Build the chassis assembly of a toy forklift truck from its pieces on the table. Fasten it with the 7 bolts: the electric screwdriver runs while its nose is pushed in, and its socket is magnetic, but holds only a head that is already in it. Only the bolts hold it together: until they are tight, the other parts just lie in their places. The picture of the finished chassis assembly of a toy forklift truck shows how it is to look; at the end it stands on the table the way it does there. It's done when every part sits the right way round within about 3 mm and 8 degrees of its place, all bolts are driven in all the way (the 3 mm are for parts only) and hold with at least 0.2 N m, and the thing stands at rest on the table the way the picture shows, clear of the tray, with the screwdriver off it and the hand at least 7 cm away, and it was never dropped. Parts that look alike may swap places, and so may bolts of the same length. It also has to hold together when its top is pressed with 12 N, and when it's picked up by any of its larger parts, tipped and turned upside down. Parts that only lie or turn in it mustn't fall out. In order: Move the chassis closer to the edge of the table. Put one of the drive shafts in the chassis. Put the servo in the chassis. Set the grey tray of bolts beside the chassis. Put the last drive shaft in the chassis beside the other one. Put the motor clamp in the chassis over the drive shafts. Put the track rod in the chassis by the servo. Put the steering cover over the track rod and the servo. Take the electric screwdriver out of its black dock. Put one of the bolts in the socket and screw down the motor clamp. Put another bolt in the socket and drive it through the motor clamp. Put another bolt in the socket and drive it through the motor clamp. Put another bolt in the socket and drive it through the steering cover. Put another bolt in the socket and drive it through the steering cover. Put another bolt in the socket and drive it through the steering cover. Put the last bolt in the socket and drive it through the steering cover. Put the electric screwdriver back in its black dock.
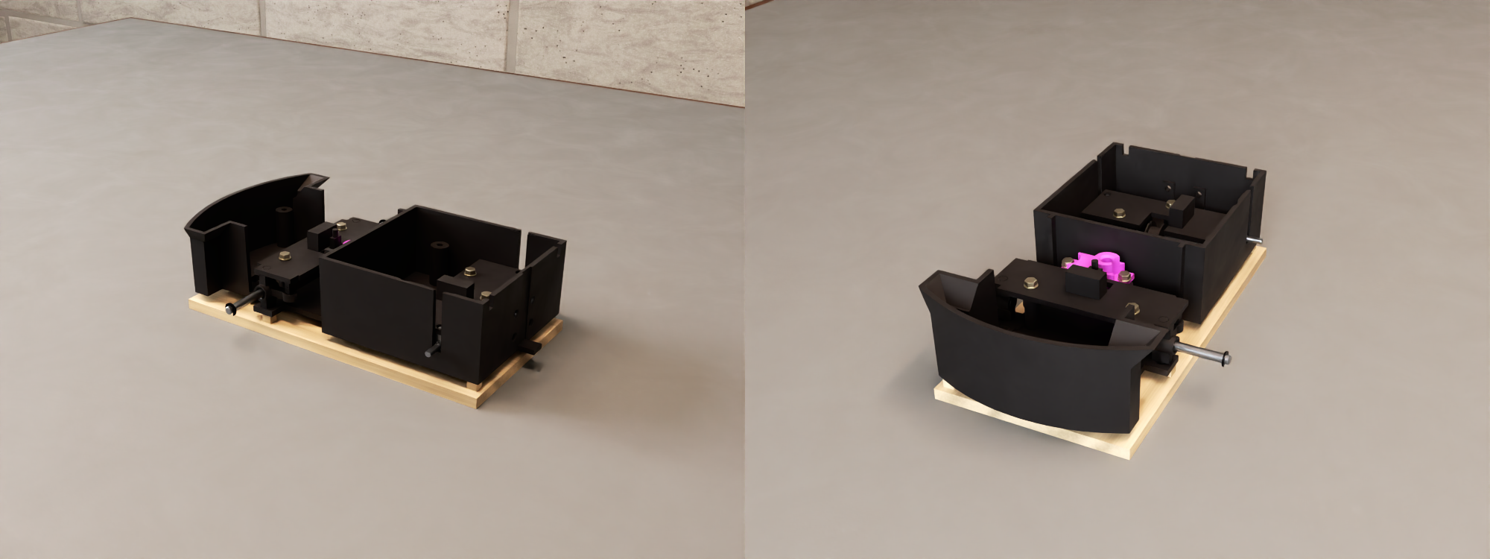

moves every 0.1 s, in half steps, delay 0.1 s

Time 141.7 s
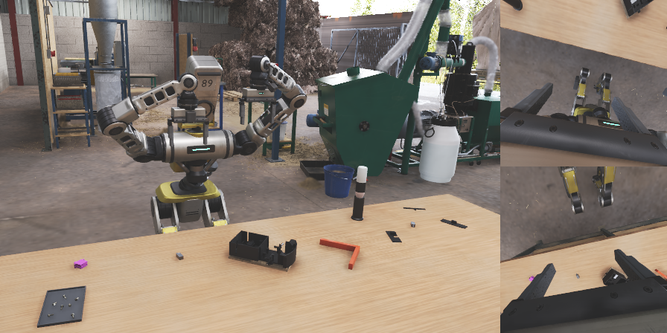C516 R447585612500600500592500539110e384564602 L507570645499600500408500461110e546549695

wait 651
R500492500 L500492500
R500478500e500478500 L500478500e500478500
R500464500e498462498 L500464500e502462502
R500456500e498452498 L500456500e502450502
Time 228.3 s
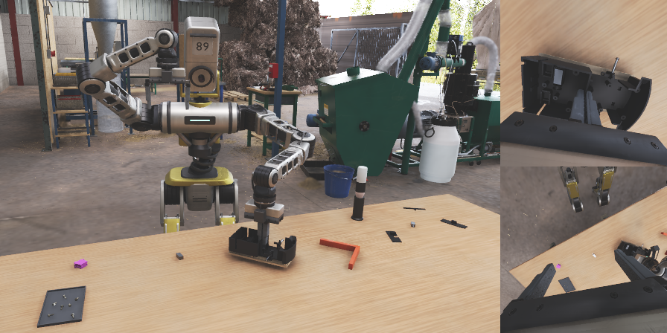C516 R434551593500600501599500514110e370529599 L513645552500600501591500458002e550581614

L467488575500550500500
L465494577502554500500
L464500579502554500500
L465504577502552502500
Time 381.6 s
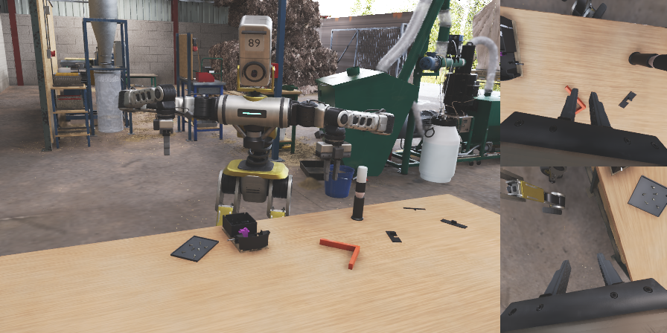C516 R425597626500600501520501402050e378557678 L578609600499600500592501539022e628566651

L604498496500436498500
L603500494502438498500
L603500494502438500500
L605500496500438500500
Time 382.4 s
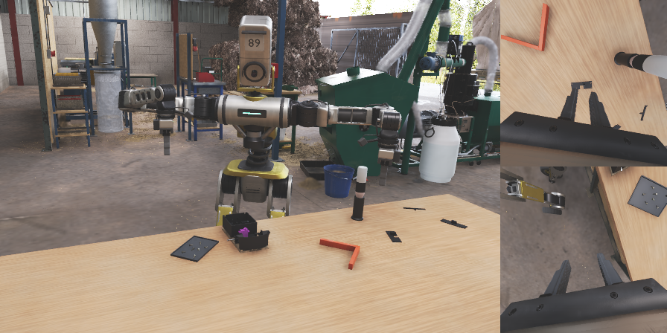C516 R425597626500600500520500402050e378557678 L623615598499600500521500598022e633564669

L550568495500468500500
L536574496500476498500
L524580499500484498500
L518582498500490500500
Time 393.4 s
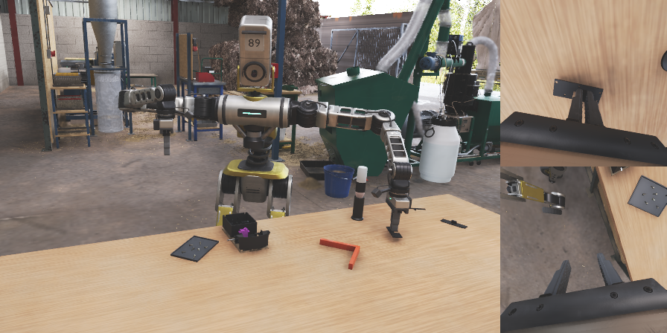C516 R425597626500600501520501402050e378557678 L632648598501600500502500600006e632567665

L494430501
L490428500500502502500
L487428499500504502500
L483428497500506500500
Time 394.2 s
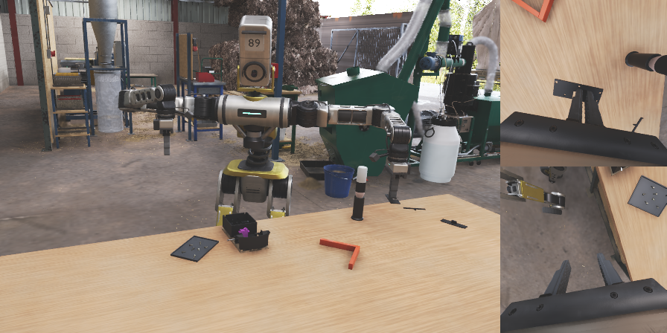C516 R425597626500600501520501402050e378557678 L624618597500600500510500599006e633564668

L425454495500520502500
L413470494500526502500
L404486490500528500500
L399498489502530500500
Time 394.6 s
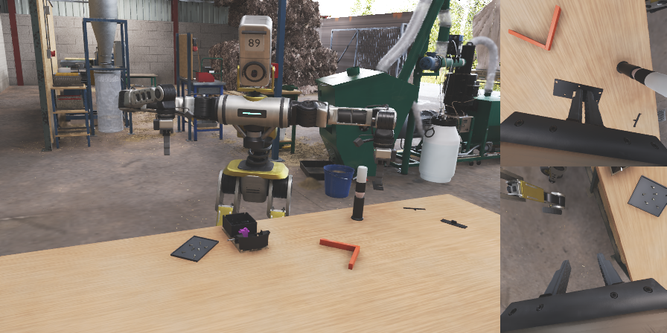C516 R425597626500600501520501402050e378557678 L607609596500600500527500596006e631565661

L399502489502530500500
L397500489500528502500
L394498494500528502500
L395498496500530502500
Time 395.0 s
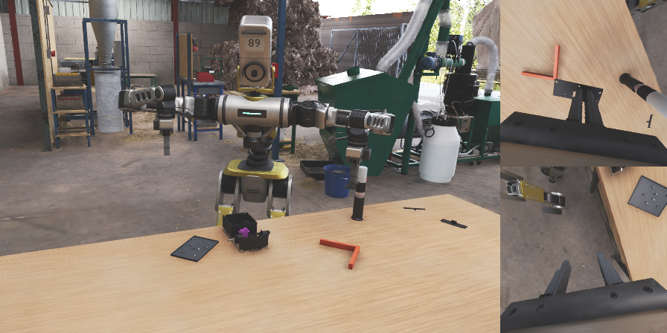C516 R425597626500600501520501402050e378557678 L585609593500600501547499588006e626570648

L397500495500530500500
L399502495500530500500
L401502495500528500500
L400502493500528502500e443502436
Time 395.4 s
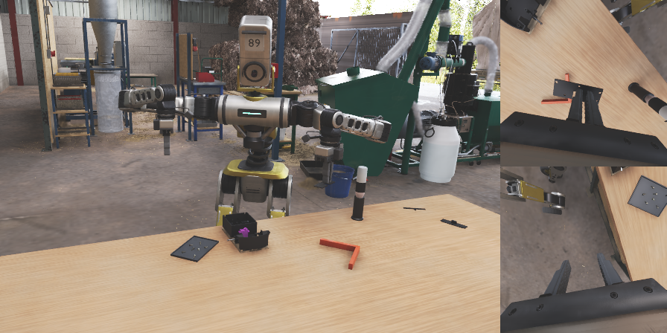C516 R425597626500600501520501402050e378557678 L562609592501600501566499575006e615574632

L398502493500530502500e440492439
L398500493498530502500e436484440
Re500504500 L400500493498530500500e433480445
L402498492500528500500
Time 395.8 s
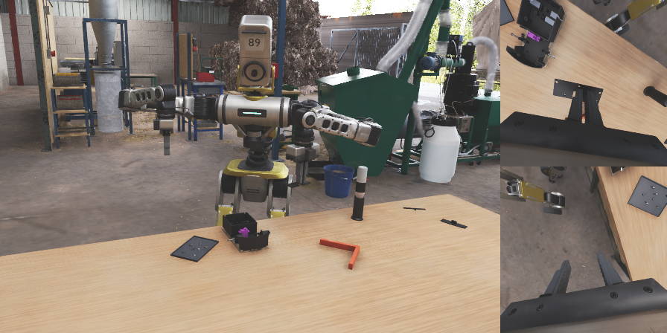C516 R425597626500600501520501402050e378558678 L537610590501600501583499556006e601571619

L400498493500528502500
L400502493500530502500e418488460
L400500491498530500500e417474465
L400506491498528500500
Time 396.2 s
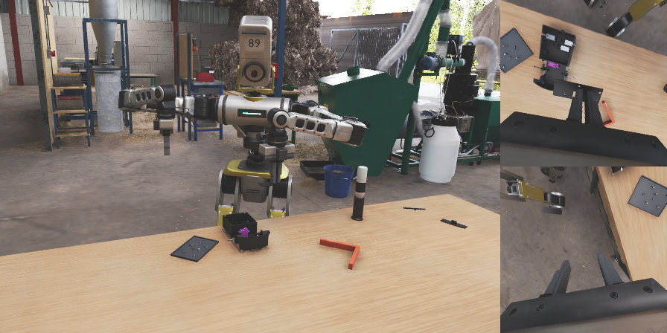C516 R425597626500600501520501402050e378557678 L518609589500600501592499538006e583567610

L402516490500528502500
L410530491500526502500
L425550494498520500500
L442564496498516500500
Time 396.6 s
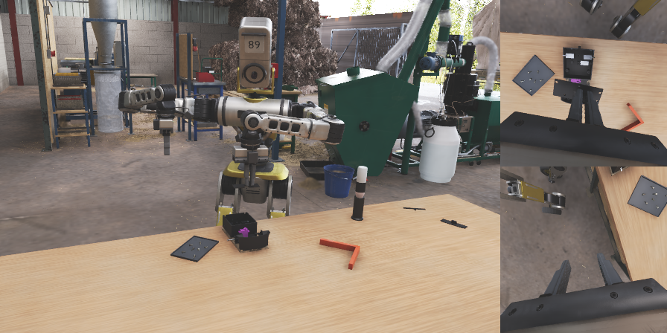C516 R425597626500600500520500402050e378558678 L497615587500600501598499519006e564569606

L460572496500512502500
L477578497500506502500
L487578499498504500500
L494568499
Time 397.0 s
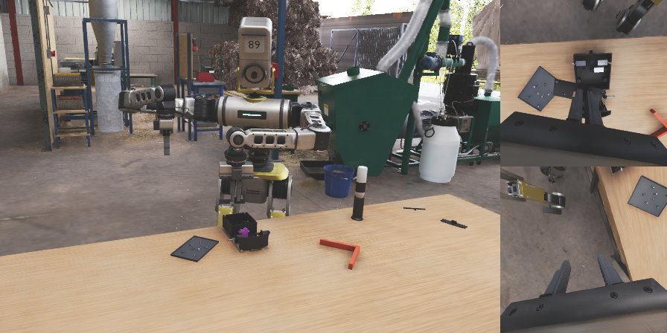C516 R425597626500600500520500402050e378558678 L489631586500600501599500512006e558577607

L496550501
L498528502
L500512502
hold
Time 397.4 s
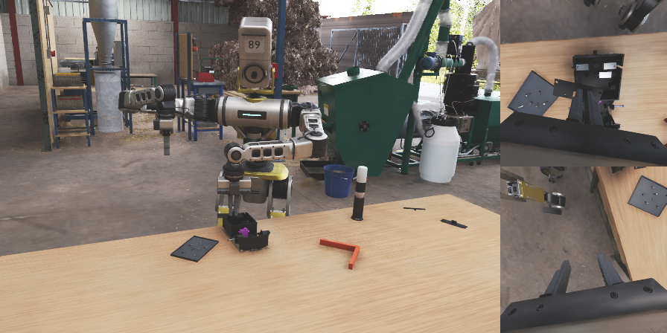C516 R425597626500600500520500402050e378558678 L489640586500600500599500511006e557581608

hold
hold
B500500502
R505500495500498500500 L508500498 B500500513
R517500482500494500500 L526500497500494500500 B500500530
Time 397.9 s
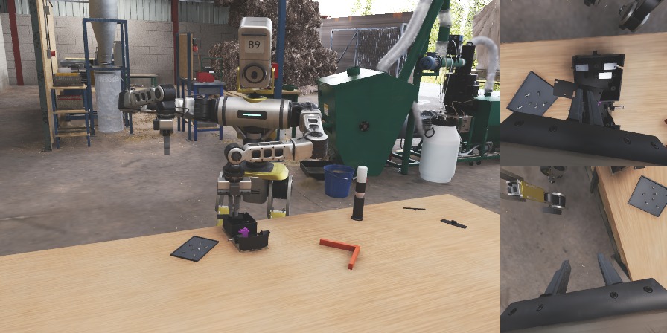C516 R425597626500600500521500402050e378558676 L490640586500600500599500511006e559581608

R530500469500490500500 L546500494500488502500 B500500547
R538500467500488500500 L552500495502488502500 B500500558
R535500474500488500500 L545500501502490500500 B500500561
R521500485 L527500502500494500500 B500500557
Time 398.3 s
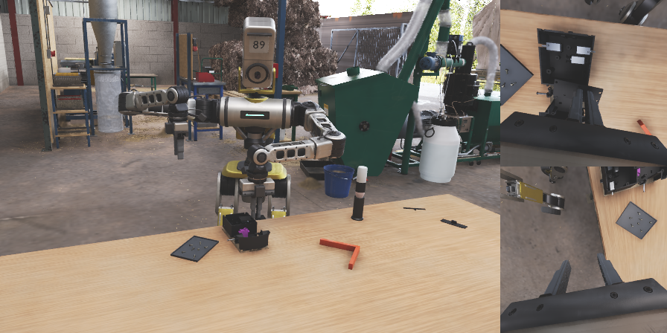C516 R445597610500600501542501409050e389556647 L516640585499600501594500533006e583581620

R503500497 L504500501 B500500548
R486500509500504500500 L481500498500504500500 B500500533
R467500517500510500500 L460500494502510498500 B500500515
R456500522500512500500 L449498490500512498500
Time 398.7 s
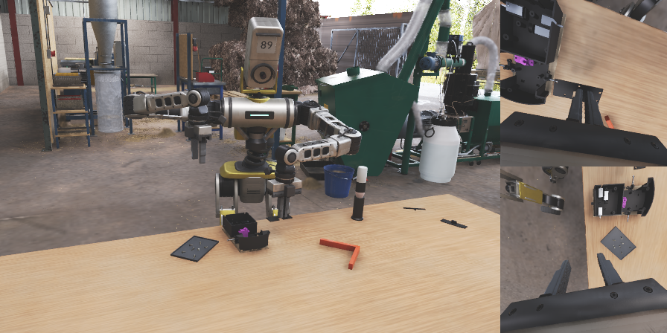C516 R457597603500600501553501415050e394557637 L531640587499600501589500545006e588581628

R458500521500512500500 L451498492500512498500
R475500516500508500500 L470500494500508500500
R490500508 L487500499
R497500503 L496500499
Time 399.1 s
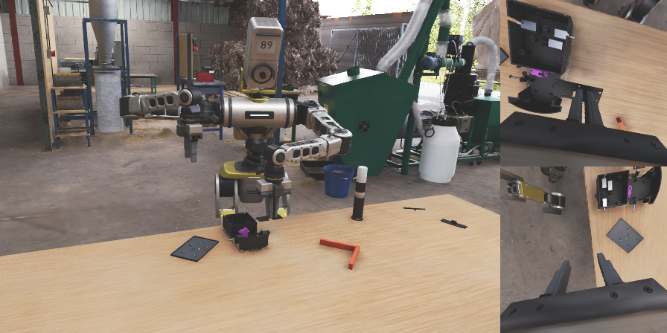C516 R449597607500600501547501412050e389558643 L522640586500600501593499538006e582581626

R498500500500500500500
hold
hold
hold
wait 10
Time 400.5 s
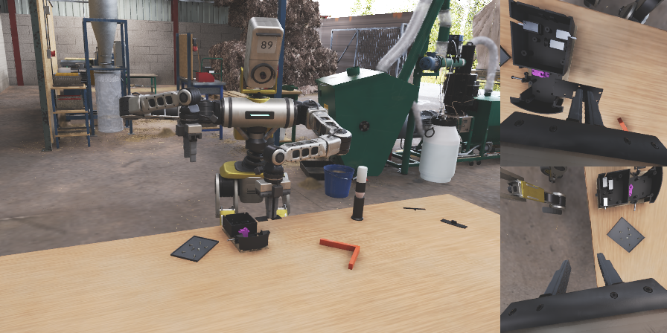C516 R449597607500600501547501412050e389558643 L522640586500600501592500538006e581581626

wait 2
L487498507498500502500
L466498515497500507500
L444498524495500513500
L426498534492500518500
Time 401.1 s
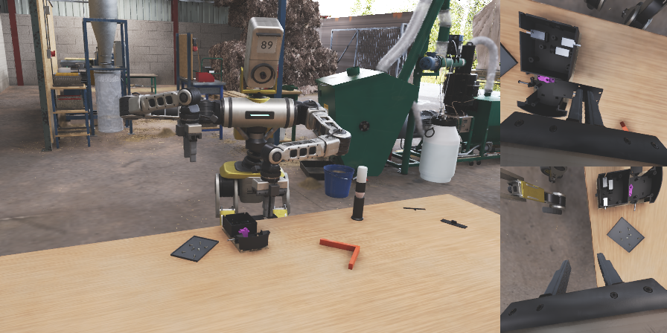C516 R449597607500600501547501412050e389558643 L515640589495600499592505538006e580582626

L418500536492500520500
L421502533492500518500
L438506524493500514500
L456512515496500511500
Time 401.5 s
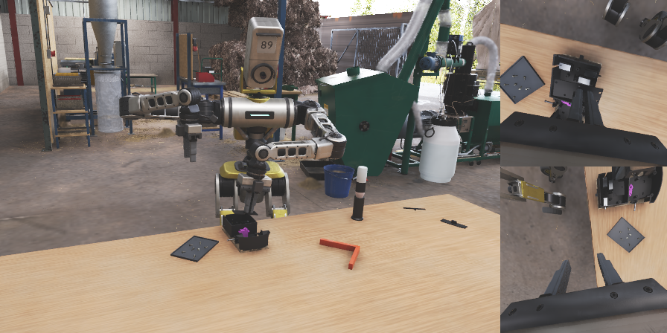C516 R449597607500600501547501412050e389558643 L497641596481598492591520537006e576585625

L477510507
L492504502
hold
hold
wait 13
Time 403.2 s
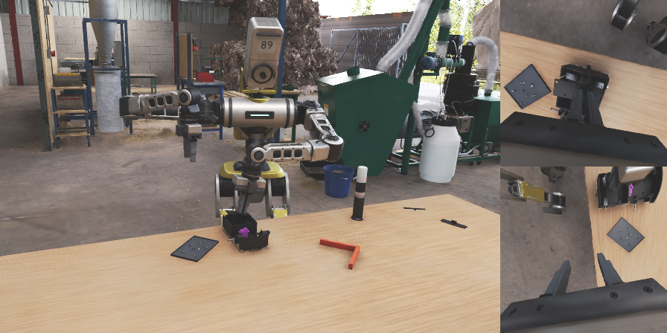C516 R449597607500600501547501412050e389558643 L495641597480598492590522537006e575587626

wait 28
L500508502498500502500
L498522502
L500530502498500502500
L500528502498500502500
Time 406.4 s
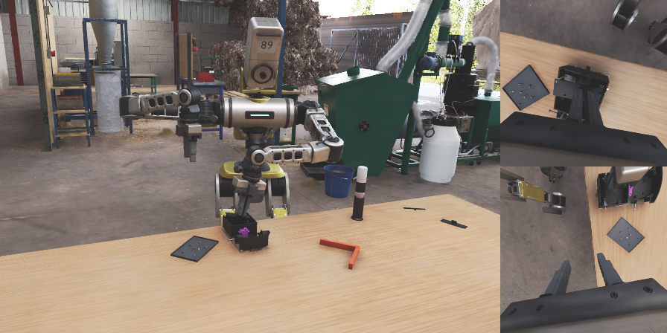C516 R449597607500600501547501412050e389558643 L495646597478597491590524537006e575589626

L502524502502500498500
L502514500504500489500
L500506500506500480500
L498504500510500478500
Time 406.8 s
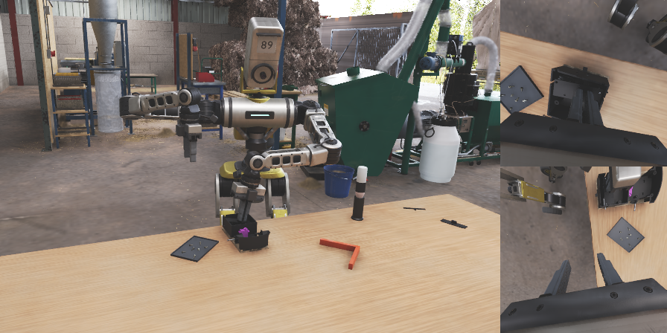C516 R449597607500600501547501412050e389558643 L495649597488599494592514538006e571589626

L498504500510500479500
L500504500507500484500
L500504498502500489500
L500508500
